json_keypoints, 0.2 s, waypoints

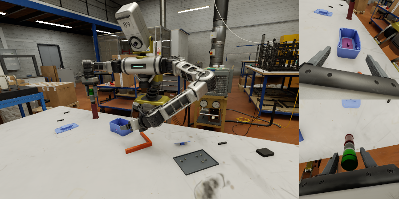R 253 -314 182, 0 0 -100, 1 -100 0, 60. L 372 86 73, -31 -85 -43, -94 35 0, 100. Base. Camera 934 491 406, -86 -44 -28, -44 90 -5
{"right": {"points": [252.3, -313.6, 302.2, 252.0, -273.9, 182.1, 253.1, -353.5, 182.2]}, "left": {"points": [410.0, 187.2, 124.1, 316.2, 106.4, 72.5, 428.7, 64.7, 72.7]}, "base": [0.0, 0.0, 0.000]}

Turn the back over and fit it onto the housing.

{"right": {"points": [252.4, -314.0, 333.3, 251.9, -274.4, 213.2, 253.0, -354.0, 213.3]}, "left": {"points": [409.9, 187.3, 124.0, 316.2, 106.4, 72.4, 428.7, 64.8, 72.6]}}
